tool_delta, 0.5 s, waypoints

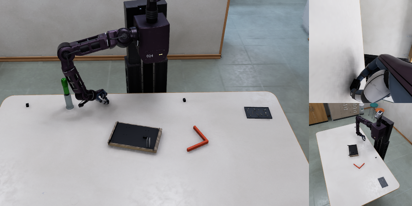R -286 1314 1503, 71 71 1, -1 0 100, 9, tips 13 25 104, 13 55 105, 5 37 55, -8 35 50, -18 34 45. Base. Camera 1328, 0 66 75, 100 -1 0

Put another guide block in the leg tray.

R472480486500510519491t500504499i500495499m500500500r500500500l500500500 B500500500
